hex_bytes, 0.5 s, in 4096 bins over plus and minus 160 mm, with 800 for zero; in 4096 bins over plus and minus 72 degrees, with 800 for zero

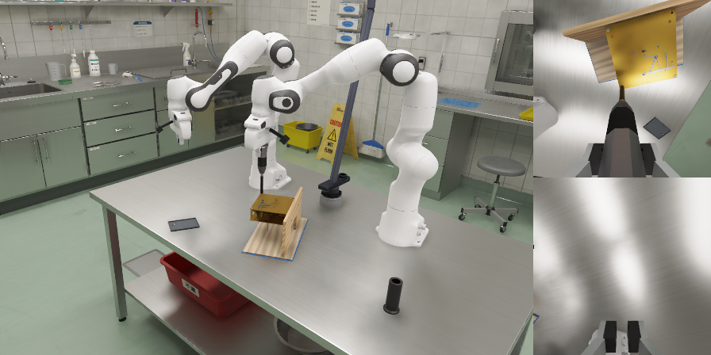R -368 609 1851, 1 100 0, -46 1 89, 10. L -2 546 1557, -1 100 1, -47 1 -88, 33. Camera 858, 1 39 92, 100 -3 0

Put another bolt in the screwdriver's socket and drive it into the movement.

800801800800800800DEE8047FE839800800800FFE
